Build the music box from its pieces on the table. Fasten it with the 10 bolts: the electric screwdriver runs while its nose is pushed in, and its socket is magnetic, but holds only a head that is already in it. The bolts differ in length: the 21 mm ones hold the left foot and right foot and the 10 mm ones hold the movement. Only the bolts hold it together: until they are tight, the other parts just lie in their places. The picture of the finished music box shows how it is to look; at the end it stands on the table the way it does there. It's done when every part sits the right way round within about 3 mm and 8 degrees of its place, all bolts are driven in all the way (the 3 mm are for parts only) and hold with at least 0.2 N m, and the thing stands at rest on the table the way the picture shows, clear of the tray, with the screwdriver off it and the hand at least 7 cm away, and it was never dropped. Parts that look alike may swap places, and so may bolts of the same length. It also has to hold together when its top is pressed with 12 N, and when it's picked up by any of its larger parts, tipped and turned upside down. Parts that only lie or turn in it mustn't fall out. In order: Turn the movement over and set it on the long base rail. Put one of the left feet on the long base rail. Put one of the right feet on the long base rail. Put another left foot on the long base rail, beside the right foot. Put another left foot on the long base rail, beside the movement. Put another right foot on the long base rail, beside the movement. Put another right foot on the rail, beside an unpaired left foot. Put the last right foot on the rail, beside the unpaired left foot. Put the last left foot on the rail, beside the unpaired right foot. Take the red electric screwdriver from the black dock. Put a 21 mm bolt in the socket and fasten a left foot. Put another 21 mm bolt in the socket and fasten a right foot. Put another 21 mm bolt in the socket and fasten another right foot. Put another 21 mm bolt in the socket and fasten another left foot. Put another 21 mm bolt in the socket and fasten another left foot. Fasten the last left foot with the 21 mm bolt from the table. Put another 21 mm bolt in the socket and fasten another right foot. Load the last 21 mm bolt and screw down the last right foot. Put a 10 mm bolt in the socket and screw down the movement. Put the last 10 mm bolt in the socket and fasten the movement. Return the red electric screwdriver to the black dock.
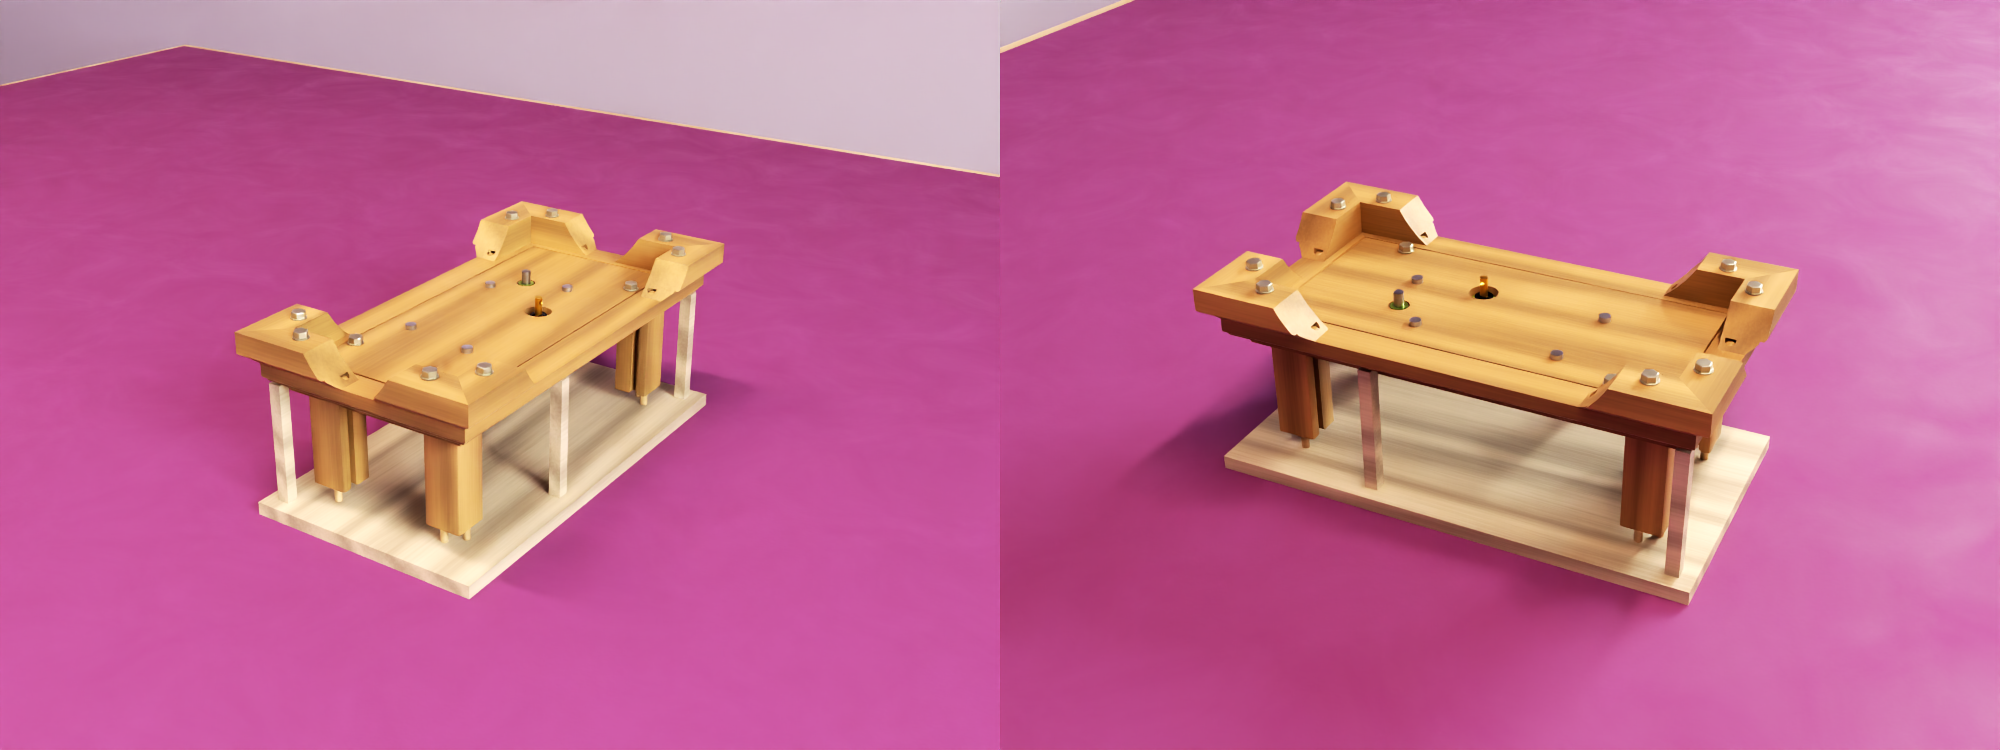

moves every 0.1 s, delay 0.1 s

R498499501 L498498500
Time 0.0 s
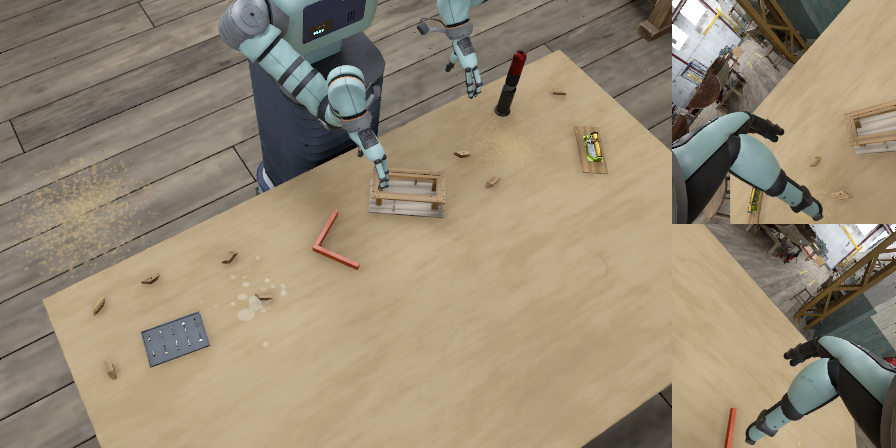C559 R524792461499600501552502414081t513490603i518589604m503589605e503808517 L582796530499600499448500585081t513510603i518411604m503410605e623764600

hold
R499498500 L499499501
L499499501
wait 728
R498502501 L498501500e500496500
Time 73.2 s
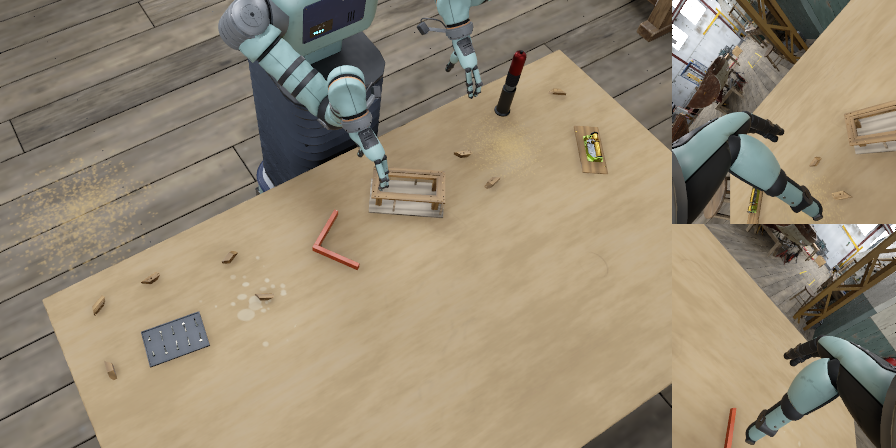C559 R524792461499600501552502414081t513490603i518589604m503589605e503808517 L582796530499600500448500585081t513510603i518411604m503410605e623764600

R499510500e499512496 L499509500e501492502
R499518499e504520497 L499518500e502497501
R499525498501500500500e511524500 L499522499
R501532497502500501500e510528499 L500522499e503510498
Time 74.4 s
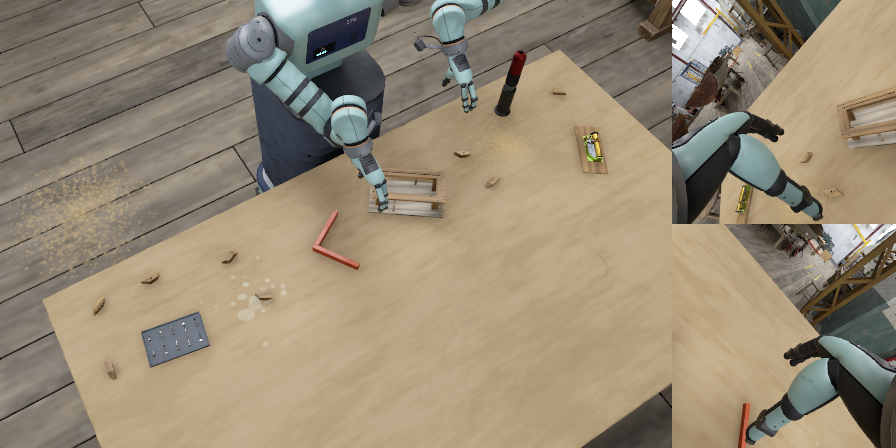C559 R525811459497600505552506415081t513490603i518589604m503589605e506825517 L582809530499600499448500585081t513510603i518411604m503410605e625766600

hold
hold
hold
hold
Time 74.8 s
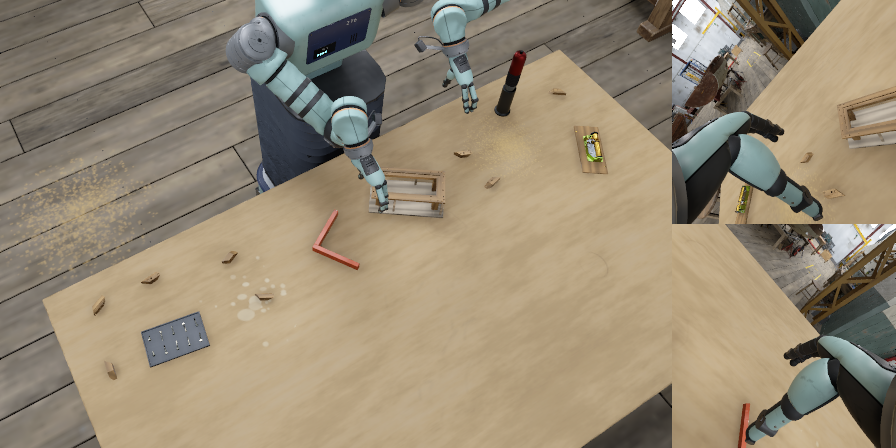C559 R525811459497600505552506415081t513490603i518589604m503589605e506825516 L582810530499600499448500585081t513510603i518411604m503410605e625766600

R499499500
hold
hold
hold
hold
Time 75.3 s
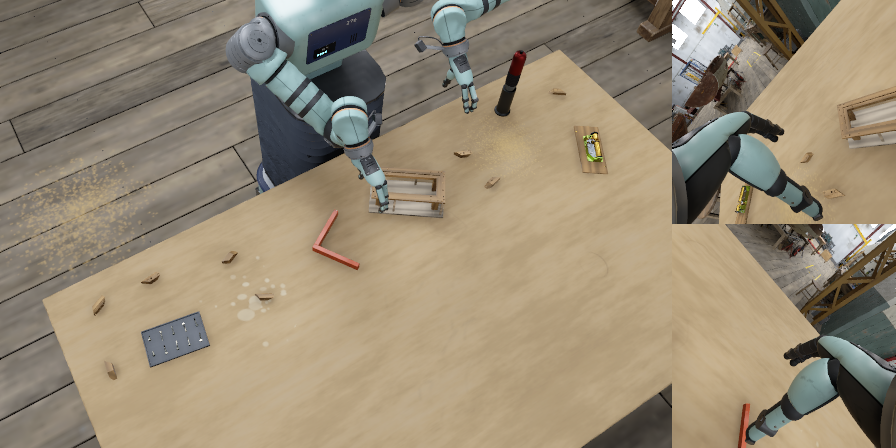C559 R525811459497600505552506415081t513490603i518589604m503589605e506825516 L582810530499600499448500585081t513510603i518411604m503410605e625766600

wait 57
R499497500499499500500
R504490498496496498500
R513477495490490494500
R522465496483482492500e480500470
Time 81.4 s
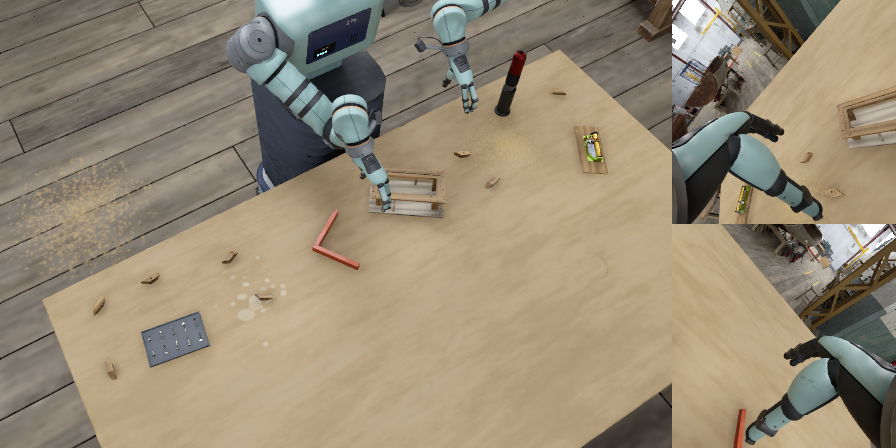C559 R527808458499600500556500417081t513490603i518589604m503589605e506825515 L582810530499600499448500585081t513510603i518411604m503410605e625766600

R529459502479473492500e471500460
R534462513478465494500e463497455
R535474526480460497500e454493454
R531493538485458501500e447490456
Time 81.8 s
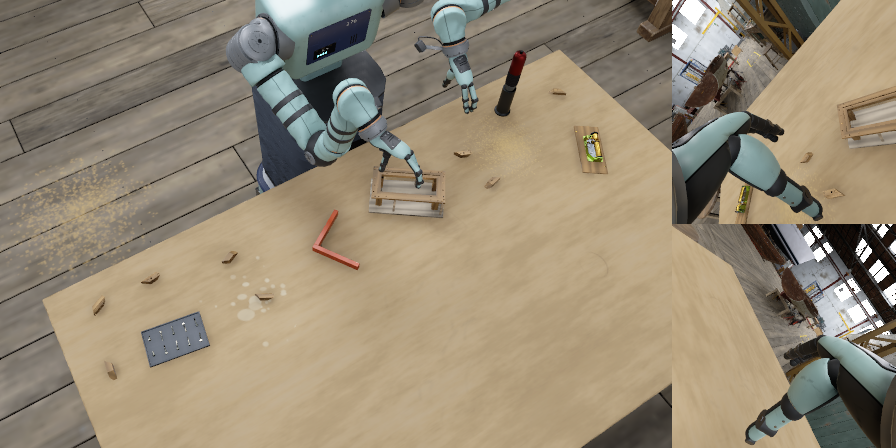C559 R542793459514595472584474453081t513490603i518589604m503590605e495824500 L582810530499600499448500585081t513510603i518411604m503410605e625766600

R520515543493458506500e445487461
R507531541501462509500e446484467
R496538535507470510500e449484475
R488538527511478509500e456485483
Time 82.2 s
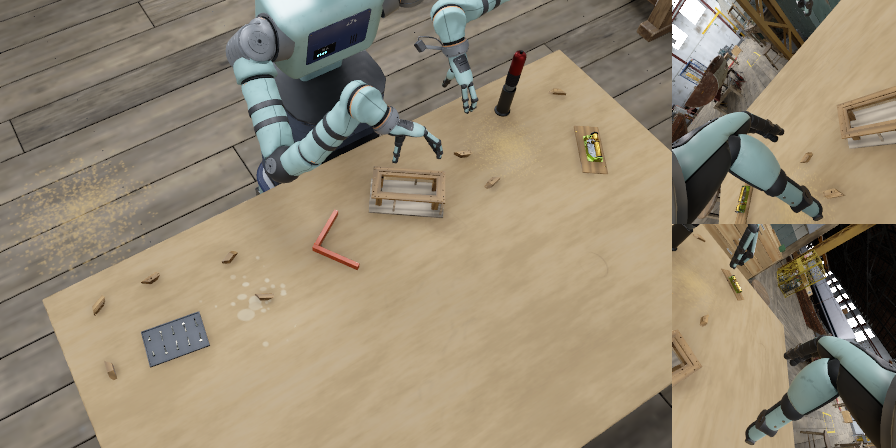C559 R550801476520594474598482509081t513490603i518589604m503590605e472817483 L582810530499600499448500585081t513510603i518411604m503410605e625766600

R485531519512485508500e465487489
R488520512510491505500e477491494
R493509506506496502500
hold
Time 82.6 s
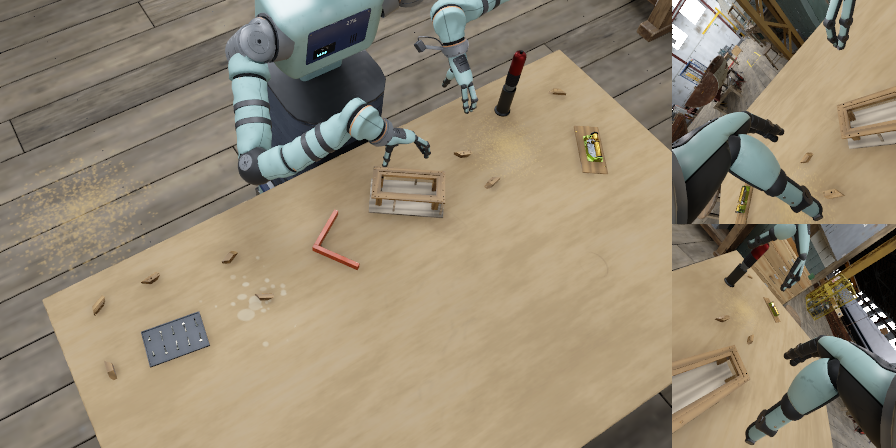C559 R545813484514599490596489526081t513490603i518589604m503590605e457811478 L582810530499600499448500585081t513510603i518411604m503410605e625766600

R499499501
hold
hold
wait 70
L496498499500501500500
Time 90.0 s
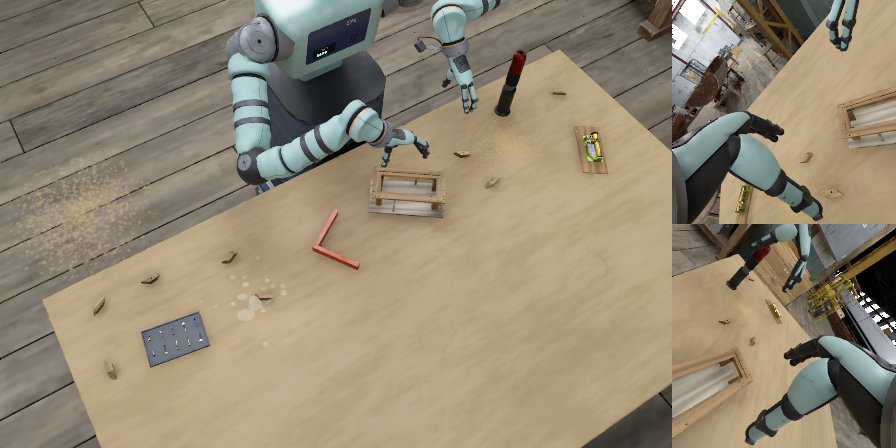C559 R545814484514599491596489526081t513490603i518589604m503590605e456812478 L582810530499600499448500585081t513510603i518411604m503410605e625766600

L488499494500503500500
L479499488500505500500
L470499482500509500500
L466498480500511500500
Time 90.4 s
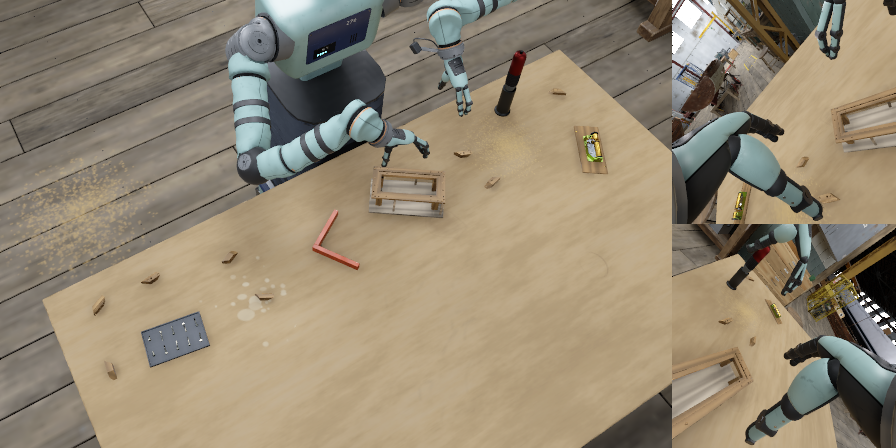C559 R545814484514599491596489526081t513490603i518589604m503590605e456812478 L577810527499600500451500587081t513510603i518411604m503410605e624766594

L471498484500509500500
L480498490499505500500
L490498496499502500500
hold
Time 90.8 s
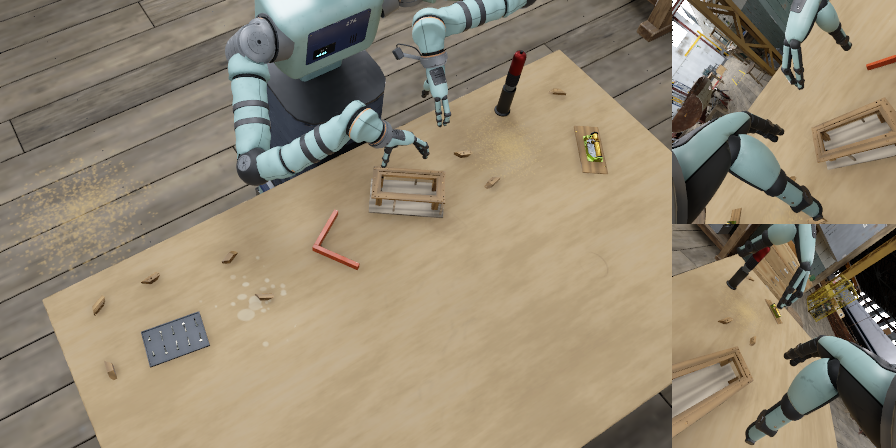C559 R545814484514599491596489526081t513490603i518589604m503590605e456812478 L565810520500600500463500593081t513510603i518411604m503410605e620766580

hold
hold
B500501500
B499507500
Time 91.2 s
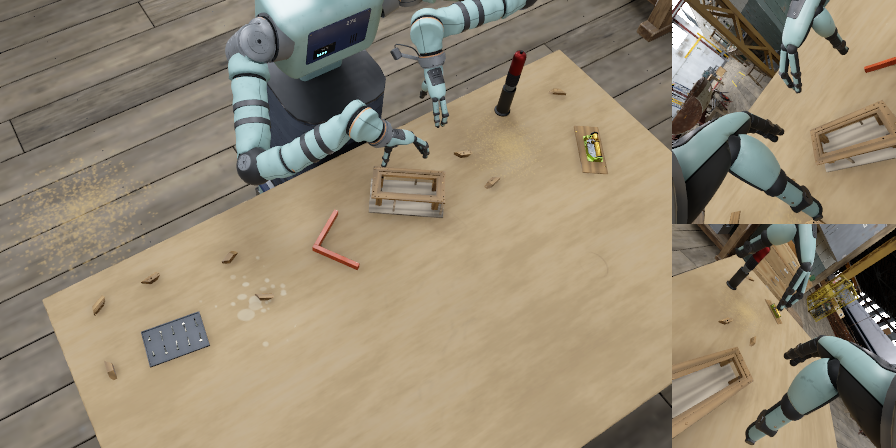C559 R545814484514599491596489526081t513490603i518589604m503590605e456812478 L565810519499600500463500593081t513510603i518411604m503410605e619766580

B497518500
B495531501
R505497506499499501500 L505499506 B493542501
B492551501
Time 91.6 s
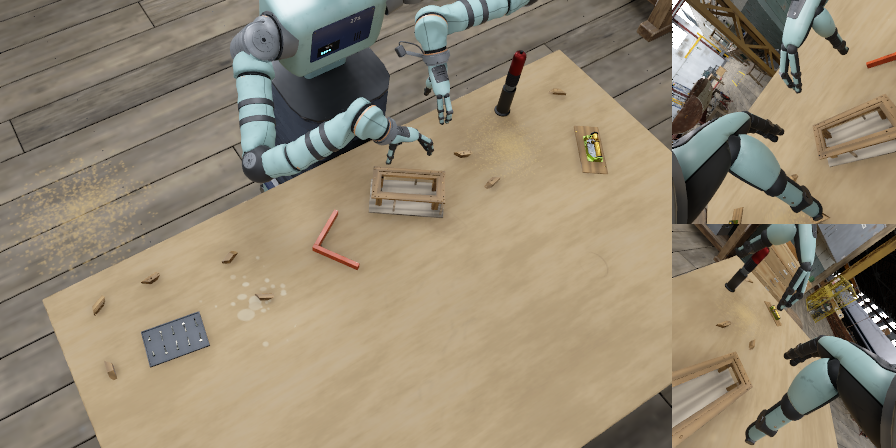C559 R550814488514599492596488526081t513490603i518589604m503590605e462812483 L569810523500600500463500593081t513510603i518411604m503410605e626766585

B491557501
B490560501
B490560501
B491556501
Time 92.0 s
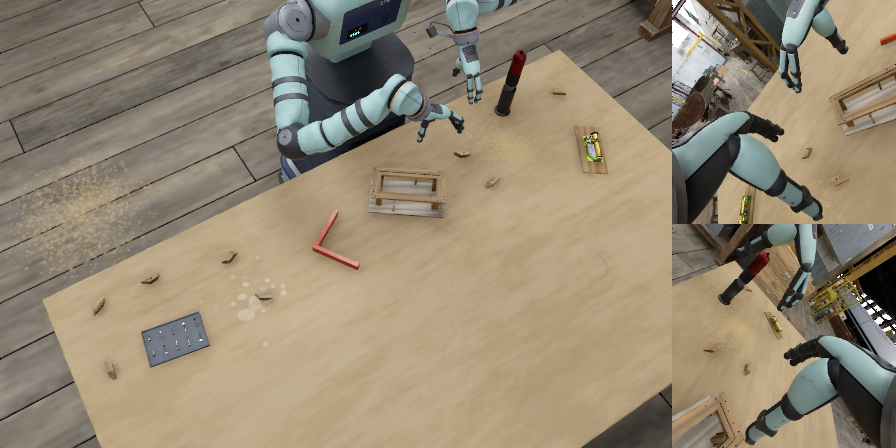C559 R570814505513599491596489527081t513490603i518589604m503590605e481811498 L590810541499600500463500593081t513510603i518411604m503410605e644766601

B492549501
B494541501
B496530501
B497516500
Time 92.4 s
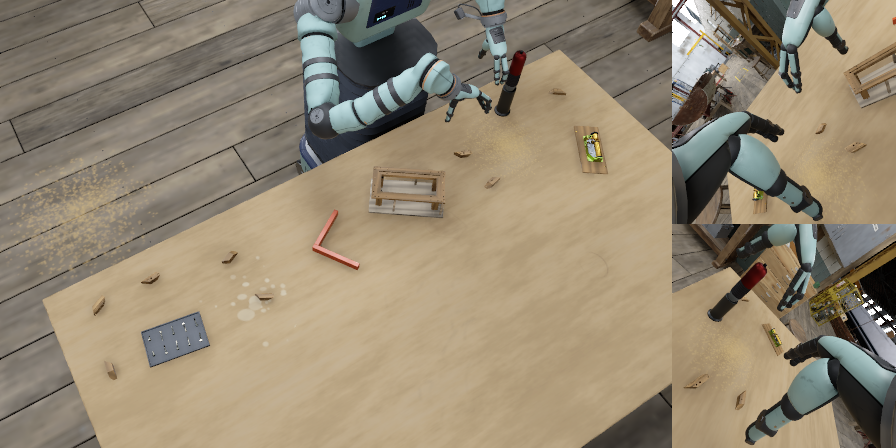C559 R588813521513599491596490528081t513490603i518589604m503590605e498811513 L608810556499600500462500593081t513510603i518411604m503410605e661766616

hold
hold
hold
hold
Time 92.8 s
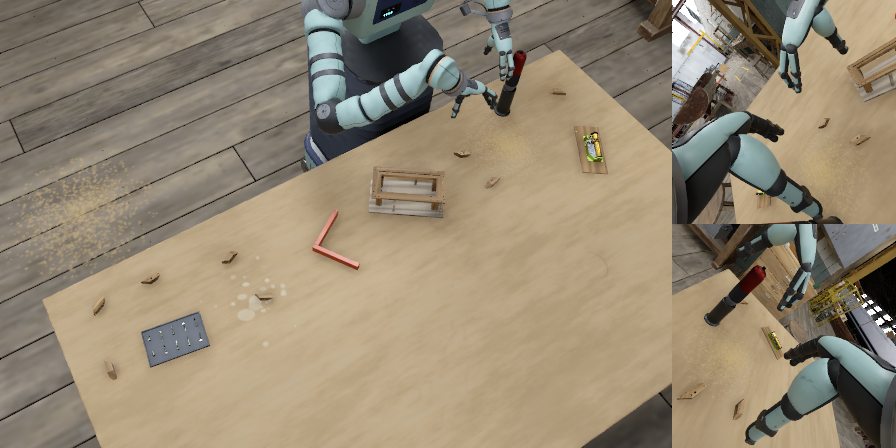C559 R590814523514599491596489527081t513490603i518589604m503590605e501812516 L610810558500600500463500593081t513510603i518411604m503410605e664766618

hold
hold
hold
hold
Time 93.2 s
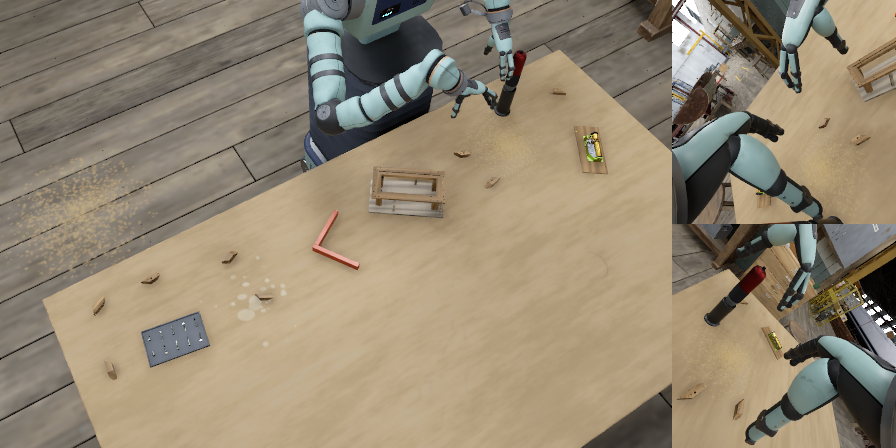C559 R591813523513599491596490528081t513490603i518589604m503590605e502811516 L610810558499600500462500593081t513510603i518411604m503410605e664766619

R498499500
hold
hold
hold
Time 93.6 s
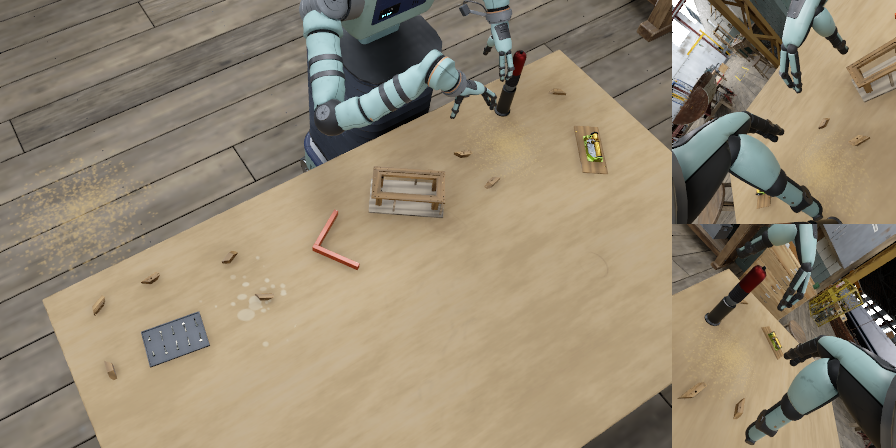C559 R590814523513599491596489527081t513490603i518589604m503590605e501811516 L610810558499600500462500593081t513510603i518411604m503410605e664766619

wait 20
Ri501500500
Ri502500500m501500500
Rm502500500
hold
hold
hold
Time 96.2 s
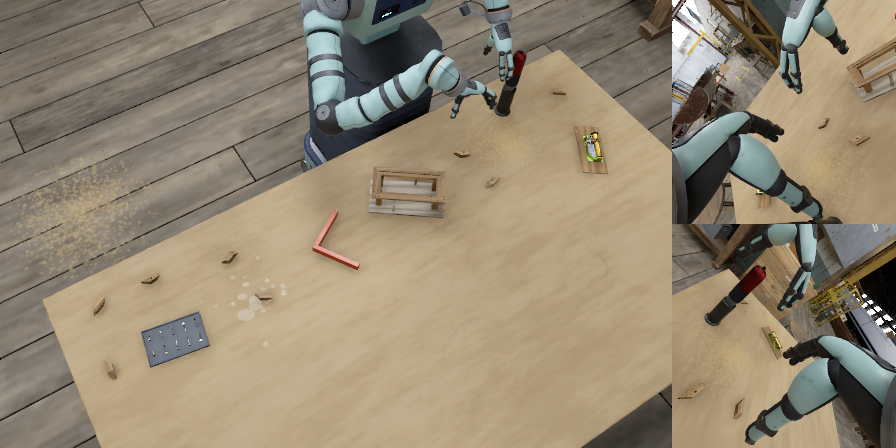C559 R590814523513599491596489527081t513490603i520589604m505590605e501811516 L610810558499600500462500593081t513510603i519411604m504410605e664766619

hold
hold
hold
Li501500500
Lm501500500
Li502500500m502500500
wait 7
L502500500500499500500t500499500i500502501m500501500
L510504498500497500500t500494502i500505502m500503501
R500498501 L519509495500495500500t500485503i500510502m500509500
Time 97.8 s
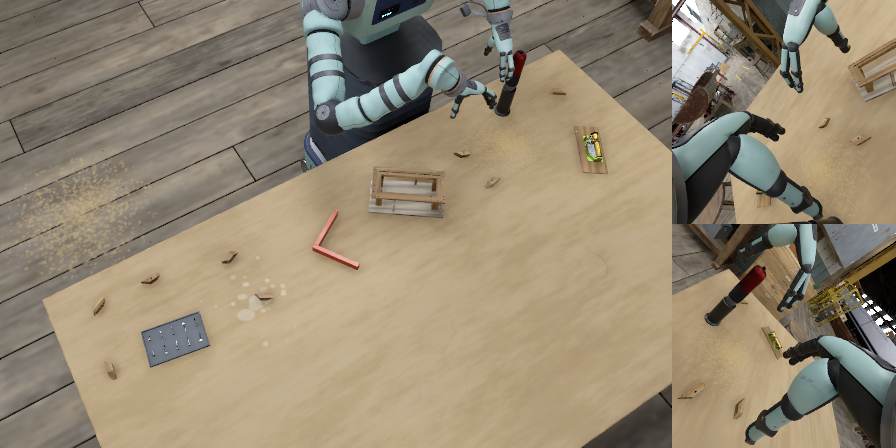C559 R590814523513599491596489527081t513490603i520589604m505590605e501811516 L611810558499600500461500592081t513510604i520412605m505411605e664767619

L529514491501491500500t500498501i500502501m500503500
L537516489501489500500t500500499i500500499m500501499
L540517488500487500500t500501500i500498500m500501500
L542517487500486500500t500490501i500504500m500505500
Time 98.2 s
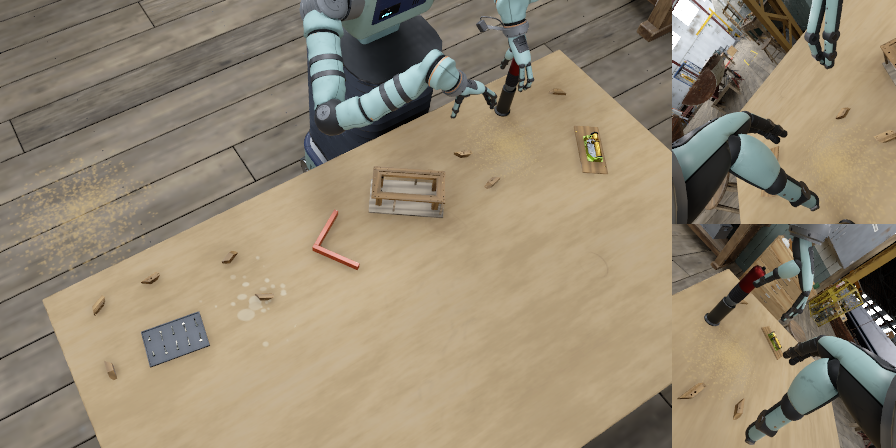C559 R590813523513599491596489527081t513490603i520589604m505590605e502811515 L625817553499600501449498586075t513504605i520417606m505416605e667772623

L543517487501485500500t501477501i499511502m500512500
L543517487501484500500t501477500i499511501
L543517488501484499500t501471495i499515500m500514499
L543516488501483499500t501484496i500510499
